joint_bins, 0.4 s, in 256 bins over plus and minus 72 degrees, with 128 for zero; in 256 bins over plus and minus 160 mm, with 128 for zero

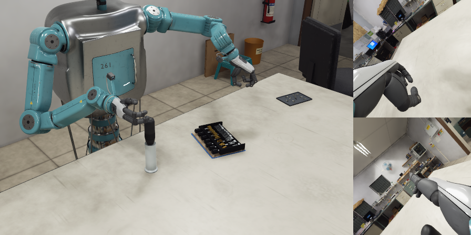R joints 18 25 -26 127 -22 -44 134, 555 -134 261, 70 71 0, 71 -70 0, 0, tips 64 96 79, 23 80 105, 5 84 111. L joints 64 70 -56 117 43 -90 82, 502 400 162, 0 0 -100, -76 -64 0, 7, tips 18 -31 106, 18 -62 107, 6 -43 74. Torso joints 260. Base. Camera 1418 -788 823, -66 58 -48, 66 75 0

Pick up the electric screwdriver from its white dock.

124 111 119 120 108 131 129 0 128 128 128 128 128 128 128 128 128 128 128 128 128 128 128 128 18 128 128 128 128 128 128 128 128 128 128 128 128 128
